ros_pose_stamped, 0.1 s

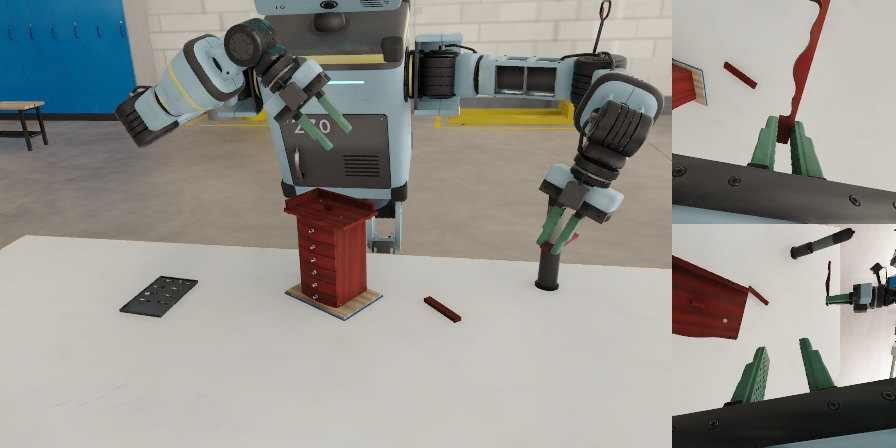R 463 81 353, 0 67 -75, -7 74 66, 35. L 491 448 179, 1 -37 -93, 51 80 -32, 16. Base. Camera 1378 272 575, -90 -19 -38, -20 98 -4
right_pose: {position: {x: 0.4631, y: 0.0805, z: 0.3532}, orientation: {x: -0.033, y: 0.934, z: 0.356, w: 0.012}}
right_gripper: {position: 0.0352}
left_pose: {position: {x: 0.4913, y: 0.4477, z: 0.1795}, orientation: {x: 0.259, y: 0.947, z: -0.182, w: 0.054}}
left_gripper: {position: 0.0157}
base: {forward: 0.0000, left: 0.0000, turn_left: 0.000}

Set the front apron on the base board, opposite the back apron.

right_pose: {position: {x: 0.4694, y: 0.0899, z: 0.3504}, orientation: {x: -0.005, y: 0.926, z: 0.378, w: 0.001}}
left_pose: {position: {x: 0.5052, y: 0.4044, z: 0.2006}, orientation: {x: 0.221, y: 0.950, z: -0.214, w: 0.054}}
left_gripper: {position: 0.0000}
base: {forward: -0.0001, left: 0.0000, turn_left: 0.000}
